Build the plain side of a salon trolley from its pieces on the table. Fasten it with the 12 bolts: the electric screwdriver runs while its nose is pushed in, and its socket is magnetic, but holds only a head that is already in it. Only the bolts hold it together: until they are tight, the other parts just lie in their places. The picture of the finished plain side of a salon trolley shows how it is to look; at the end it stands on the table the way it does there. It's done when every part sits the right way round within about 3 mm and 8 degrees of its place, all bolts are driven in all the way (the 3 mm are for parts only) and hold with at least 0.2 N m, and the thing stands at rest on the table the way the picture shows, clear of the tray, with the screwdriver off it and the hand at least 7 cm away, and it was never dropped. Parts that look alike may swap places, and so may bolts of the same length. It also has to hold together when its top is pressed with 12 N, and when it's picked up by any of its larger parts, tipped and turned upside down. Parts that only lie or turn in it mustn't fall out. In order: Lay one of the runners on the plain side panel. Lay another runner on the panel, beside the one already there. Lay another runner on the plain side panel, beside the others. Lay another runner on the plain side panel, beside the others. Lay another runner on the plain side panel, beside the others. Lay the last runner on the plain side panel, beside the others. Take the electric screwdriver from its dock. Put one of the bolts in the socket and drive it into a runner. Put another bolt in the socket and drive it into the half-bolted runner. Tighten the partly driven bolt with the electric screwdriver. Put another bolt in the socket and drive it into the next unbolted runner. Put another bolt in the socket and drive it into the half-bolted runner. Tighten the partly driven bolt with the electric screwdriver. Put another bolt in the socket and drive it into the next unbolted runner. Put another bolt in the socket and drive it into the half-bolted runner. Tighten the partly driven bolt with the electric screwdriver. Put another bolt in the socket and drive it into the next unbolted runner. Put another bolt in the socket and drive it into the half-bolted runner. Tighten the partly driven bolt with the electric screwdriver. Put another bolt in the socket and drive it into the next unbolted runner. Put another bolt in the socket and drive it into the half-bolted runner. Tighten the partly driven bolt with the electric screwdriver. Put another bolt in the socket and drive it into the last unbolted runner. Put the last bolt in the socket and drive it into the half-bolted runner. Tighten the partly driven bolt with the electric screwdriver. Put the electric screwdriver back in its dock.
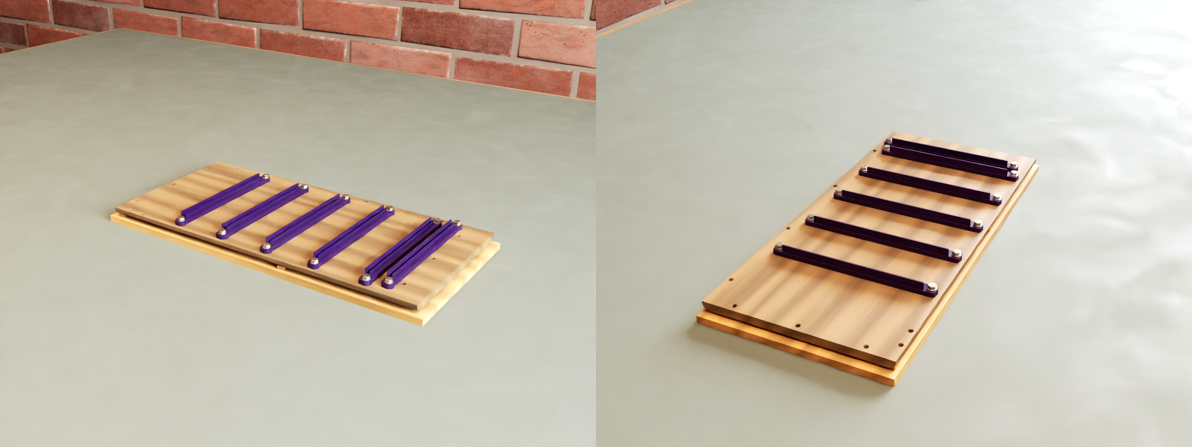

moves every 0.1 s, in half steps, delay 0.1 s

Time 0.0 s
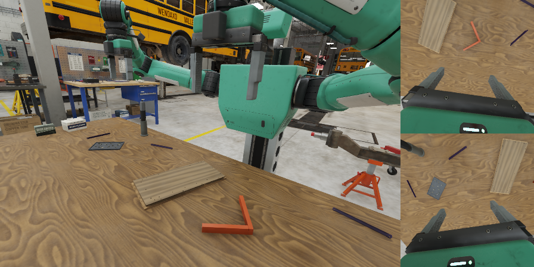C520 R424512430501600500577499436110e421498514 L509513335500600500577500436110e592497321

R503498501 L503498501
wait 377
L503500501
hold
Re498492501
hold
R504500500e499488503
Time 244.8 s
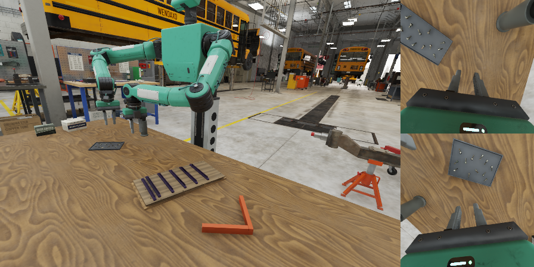C520 R374578496500600500417500445029e334487573 L416583479501600500583499555030e498527436

B499490500
hold
hold
hold
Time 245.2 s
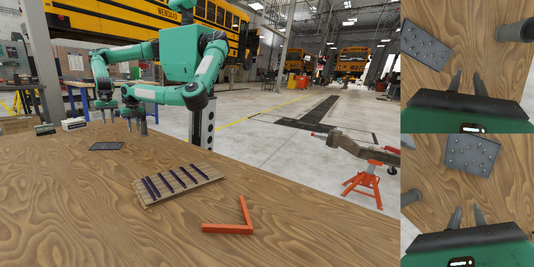C520 R371578498500600500417500445029e332487575 L413583481501600500583499555030e496527438

hold
hold
hold
hold
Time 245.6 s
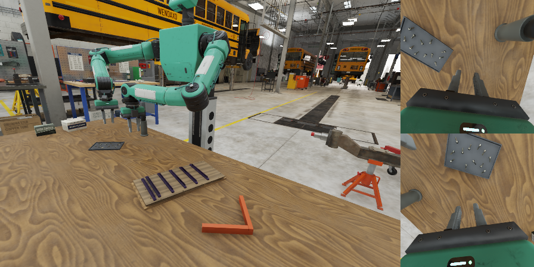C520 R372578498500600500417500445029e332487575 L414583481501600500583499555030e496527438

hold
hold
hold
hold
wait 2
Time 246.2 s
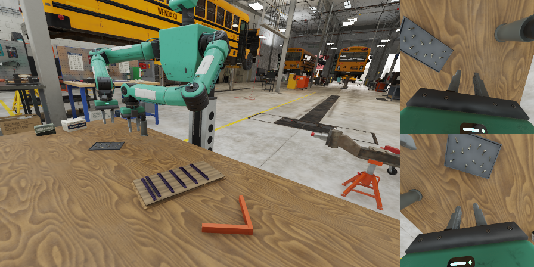C520 R372578498500600500417500445029e332487575 L414583481501600500583499555030e496527438

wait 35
L501492502499502503500
L495474507499512512500
L491450513499524521513
L489426523498538528500
L490414534495548527519
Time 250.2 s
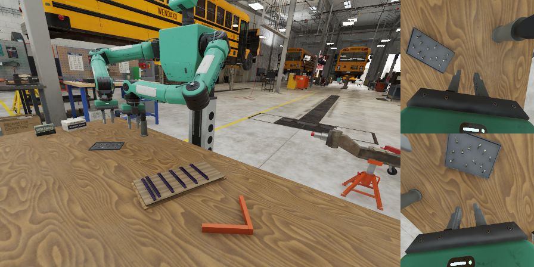C520 R372578498500600500417500445029e332487575 L412575483490599500589509544043e497523435

L493414546492556520500
L499418554489560510500
L506424559488560499500
L513428565489562490500
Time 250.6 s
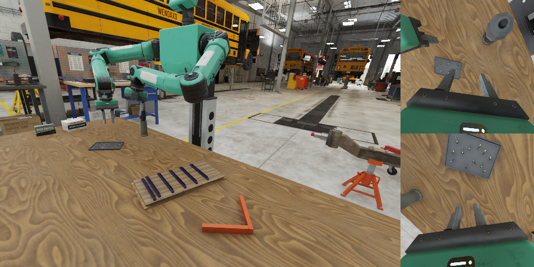C520 R372578498500600500417500445029e332487575 L410559492478598501597522507059e493516432

L519432573489564485500
L521438576490562480500e416456525
L523440576493562477500e415448530
L522454565496554478500e424430523
